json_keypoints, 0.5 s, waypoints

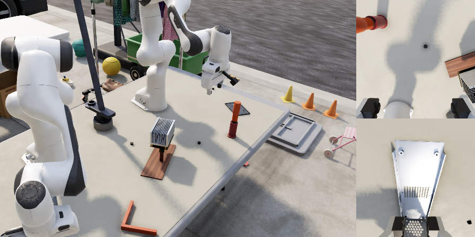R 484 -675 123, -21 14 -97, -50 -87 -1, 24. L 499 253 308, 0 0 -100, 0 -100 0, 80. Camera 1164 -1007 1012, -48 70 -53, 80 59 6
{"right": {"points": [509.0, -691.4, 239.1, 494.5, -655.6, 123.3, 472.5, -693.7, 122.7]}, "left": {"points": [498.5, 253.7, 428.0, 499.0, 203.5, 308.1, 498.6, 303.5, 307.9]}}

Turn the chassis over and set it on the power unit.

{"right": {"points": [491.4, -735.0, 160.8, 475.3, -698.6, 45.4, 451.6, -735.6, 45.4]}, "left": {"points": [498.7, 253.6, 428.0, 499.1, 203.4, 308.1, 498.7, 303.4, 307.9]}}
